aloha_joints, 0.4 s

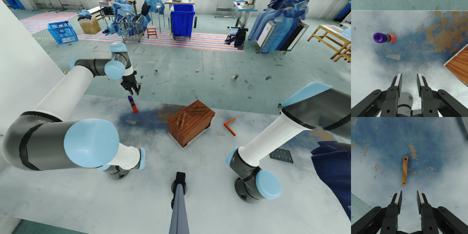R joints -46 21 105 126 90 -93, 553 -731 86, -1 1 -100, -73 68 1, 30. L joints -13 -12 105 92 90 -13, 481 379 322, 0 0 -100, 0 -100 0, 30. Camera -87 11 856, 60 9 -80, 15 -99 0
[-0.227, -0.217, 1.830, 1.614, 1.572, -0.225, 0.35, -0.798, 0.368, 1.840, 2.201, 1.571, -1.616, 0.35]

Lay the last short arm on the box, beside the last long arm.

[-0.226, -0.217, 1.830, 1.614, 1.572, -0.225, 0.35, -0.808, 0.410, 1.817, 2.226, 1.572, -1.544, 0.35]
